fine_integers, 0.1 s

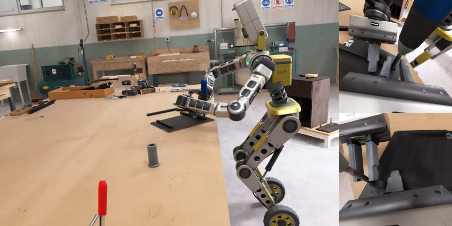R 435 132 23, 36 73 -58, 90 -44 0, 0. L 384 158 56, -49 -71 -50, -82 57 0, 23. Base. Camera 317 1846 521, 15 -95 -26, -99 -13 -8
43513,13162,2267,-20600,-12868,-10706,0,38426,15808,5593,10032,-19049,5749,2296,0,0,0

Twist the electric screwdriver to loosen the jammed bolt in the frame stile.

43484,12751,216,-21072,-12974,-10263,0,38551,15820,5464,10007,-19053,5728,512,-2,3,0
